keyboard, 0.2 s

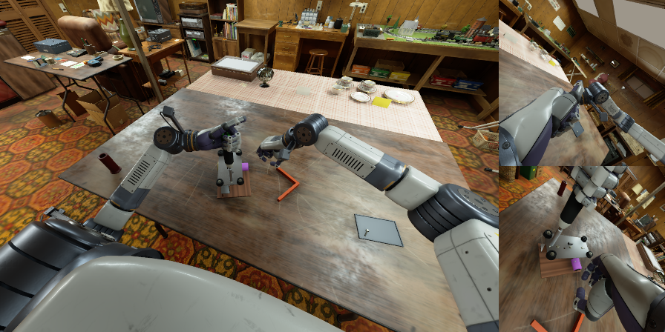R 72 482 426, 0 100 0, -80 0 60, 6, tips 17 32 106, 18 63 108, 6 43 74, -10 40 66, -21 39 59. L -15 327 353, 80 4 -60, -60 4 -80, 0, tips 54 -100 78, 23 -36 61, 5 -31 62, -11 -28 59, -28 -40 72. Base. Head 22 49. Camera 654, 0 76 65, 100 0 0

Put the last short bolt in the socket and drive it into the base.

L> d1 f1 s2
